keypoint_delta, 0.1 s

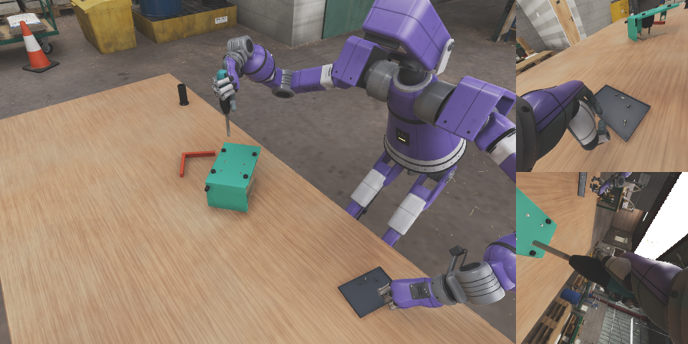R -149 490 922, -78 34 -52, 56 0 -83, 0, tips 64 96 79, 21 35 81, 5 31 73, -11 24 54. L 348 809 453, 0 96 29, 100 0 -1, 5, tips 17 -33 106, 18 -62 108, 6 -43 74, -10 -40 66. Base. Camera 845, 0 65 76, 100 0 0

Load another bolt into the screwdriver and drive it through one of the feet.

R500499500501501500501501500t500499501i501500494m500500493r500503497 L498509511517501491509502500t500501500i500499500m500500500r500500499
